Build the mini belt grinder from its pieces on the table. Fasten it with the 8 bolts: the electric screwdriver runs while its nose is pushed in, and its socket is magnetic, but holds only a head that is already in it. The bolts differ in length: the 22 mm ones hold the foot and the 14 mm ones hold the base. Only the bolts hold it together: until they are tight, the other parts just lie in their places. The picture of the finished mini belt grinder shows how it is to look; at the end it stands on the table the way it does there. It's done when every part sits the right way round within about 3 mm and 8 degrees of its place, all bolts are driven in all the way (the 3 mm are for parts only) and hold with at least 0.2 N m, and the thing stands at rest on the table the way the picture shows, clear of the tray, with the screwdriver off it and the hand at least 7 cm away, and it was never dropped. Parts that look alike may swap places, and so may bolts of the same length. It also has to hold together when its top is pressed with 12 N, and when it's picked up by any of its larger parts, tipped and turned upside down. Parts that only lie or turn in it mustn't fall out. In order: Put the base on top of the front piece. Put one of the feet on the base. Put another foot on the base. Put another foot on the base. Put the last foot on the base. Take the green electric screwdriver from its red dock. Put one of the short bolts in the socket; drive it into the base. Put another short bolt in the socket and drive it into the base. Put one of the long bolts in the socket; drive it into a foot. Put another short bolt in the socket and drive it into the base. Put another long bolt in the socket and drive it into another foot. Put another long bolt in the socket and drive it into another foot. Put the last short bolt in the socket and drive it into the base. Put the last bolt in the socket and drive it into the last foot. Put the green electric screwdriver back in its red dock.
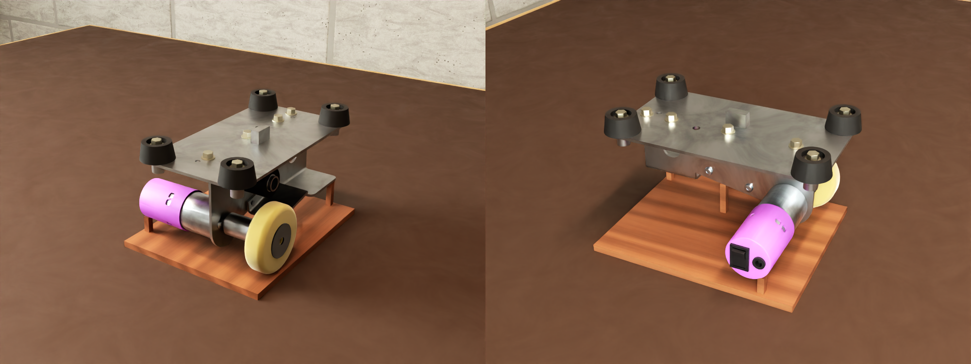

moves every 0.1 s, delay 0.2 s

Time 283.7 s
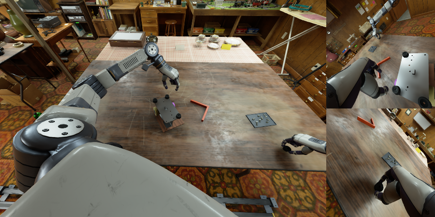C553 R662653303499600500462500592012t515528624i516565625m507545562r490543556l478542551e622596221 L512615376514599493408515537030t515484624i515423625m506456574r490460566l479461560e422585342 E532552

R474474505501505516500 L511480468492503484500
R470470504501505518500e502499488 L511481468491503484500
R467468503501505519500t502515496 L511481468491503484500
R468467504501506519500 L512481468491503483500
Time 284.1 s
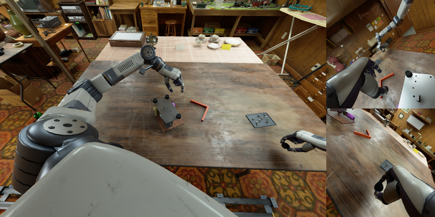C553 R654645304484599502467492594012t515528624i516565625m507545562r490543556l478542551e622597218 L518606363535592482416539538030t515484624i515423625m506456574r490460566l479461560e418589338 E532552

R468469504502506519500 L512481468492503483500
R469469504502505520500 L513482468492503484500e498516489
R468470503502505520500 L513483468492503484500
R467471504501505520500 L514483467491503483500
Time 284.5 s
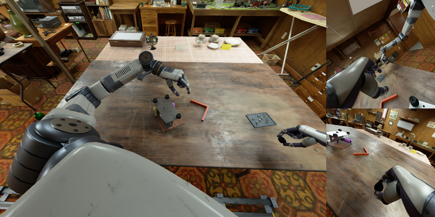C553 R640631306459591507478483596012t516528624i516565625m507545562r490543556l478542551e623597213 L523598349554579470429562535030t515484624i515423625m506456574r490460566l479461560e415595334 E532552

R467476503501506519500 L514484468491503484500
R467482503502506519500 L516487469492503485500e511523488
R469489503502506519500 L518493474494503487500
R469492503502505520500 L520501479495502490500
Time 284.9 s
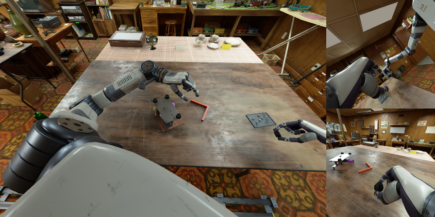C553 R625618308437576513491476597012t516528624i516565625m507545562r490543556l478542551e621600209 L529590335568561459447580529030t515484624i515423625m506456574r490460566l479461560e417603329 E532552

R469494503502505520500 L520508484496501492500
R468495502501505519500e487515486 L518511488497501494500
R467495501501506519500 L513509492498501496500
R467494500502506519500 L507505496
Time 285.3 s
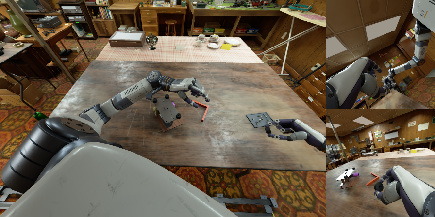C553 R612614309420556520505473596012t516528624i516565625m507545562r490543556l478542551e616607204 L537589326575546453460589524030t515484624i515423625m506456574r490460566l479461560e424612325 E532552

R467494501502506519500
R468493502502505519500
R468494503501505519500
R468494503501506519500
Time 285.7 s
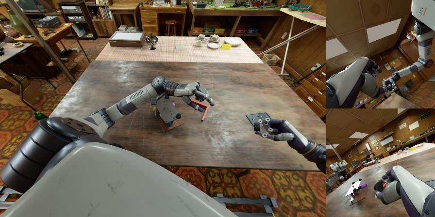C552 R598610310410533528520475595012t516528624i516565625m507545562r490543556l478542551e610613198 L541591323576543451464590523030t515484624i515423625m506456574r490460566l479461560e427616323 E532552

R467494503502506519500
R466494502502506519500e474518491
R467495502502505519500
R467495501501505519500
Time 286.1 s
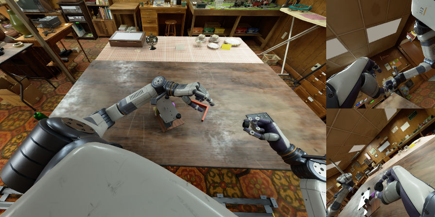C553 R585607312407507536534480592012t516528624i516565625m507545562r490543556l478542551e600621194 L541591323576543451464590523030t515484624i515423625m506456574r490460566l479461560e427616323 E532552

R467494501501506519500
R467494501502506518500
R468494501502505517500
R470495502501504516500
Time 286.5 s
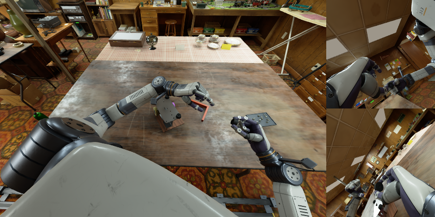C553 R571603312412481543545489588012t516528624i516565625m507545562r490543556l478542551e587628191 L541591323576543451464590523030t515484624i515423625m506456574r490460566l479461560e427616323 E532552

R474495503501504513500 L502501499
R477494505501503509500 L507503496
R480493507 L511505493
R484493508500500502500 L512505493
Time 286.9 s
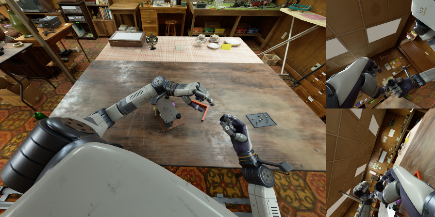C553 R560600314421462548553498585012t516528624i516565625m507545562r490543556l478542551e572635190 L541591323576543451464590523030t515484624i515423625m506456574r490460566l479461560e427616323 E532552

R490495506 L509504495
R495498503 L504502498
hold
hold
